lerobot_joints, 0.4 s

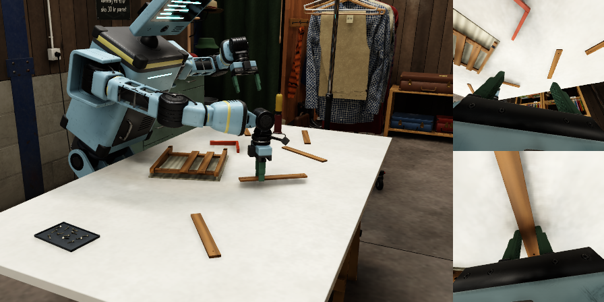R joints 105 8 -84 50 -103 84 5, 642 -93 790, 0 0 -100, 59 -81 0, 29. L joints 84 80 -32 131 96 -85 8, 421 321 1031, 38 -27 -88, 66 75 5, 95. Torso joints 382. Base. Camera 1149 -1493 1328, -40 87 -29, 91 42 2
{"right_j1.pos": 104.9, "right_j2.pos": 8.4, "right_j3.pos": -83.8, "right_j4.pos": 49.6, "right_j5.pos": -103.0, "right_j6.pos": 84.0, "right_j7.pos": 4.8, "right_grip.pos": 27, "left_j1.pos": 84.5, "left_j2.pos": 80.4, "left_j3.pos": -31.5, "left_j4.pos": 131.5, "left_j5.pos": 95.9, "left_j6.pos": -84.9, "left_j7.pos": 7.7, "left_grip.pos": 86, "t1.pos": 382.4, "forward.pos": 0.0, "left.pos": 0.0, "turn_left.pos": 0.0}

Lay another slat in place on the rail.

{"right_j1.pos": 104.3, "right_j2.pos": 15.3, "right_j3.pos": -76.3, "right_j4.pos": 61.7, "right_j5.pos": -95.1, "right_j6.pos": 86.5, "right_j7.pos": 21.7, "right_grip.pos": 0, "left_j1.pos": 74.4, "left_j2.pos": 77.4, "left_j3.pos": -31.3, "left_j4.pos": 123.6, "left_j5.pos": 100.2, "left_j6.pos": -63.8, "left_j7.pos": -12.5, "left_grip.pos": 70, "t1.pos": 382.4, "forward.pos": 0.0, "left.pos": -0.1, "turn_left.pos": 0.0}
